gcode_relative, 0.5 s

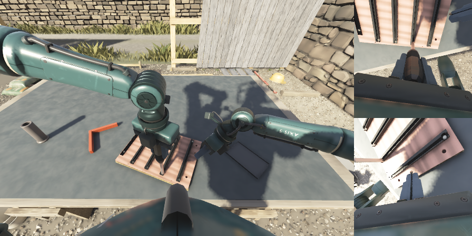R 386 -82 62, -7 54 -84, 70 -57 -43, 2. L 335 53 166, 0 0 -100, -47 -88 0, 30. Base. Head 0 43. Camera 112 0 509, 73 0 -68, 0 -100 0

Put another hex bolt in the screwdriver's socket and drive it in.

T1 G91 G1 X-2.0 Y51.8 Z3.9 A5.3 B-20.2 C25.3 S0.0
T2 G91 G1 X0.0 Y-0.7 Z0.1 A0.0 B0.0 C0.0 S0.0
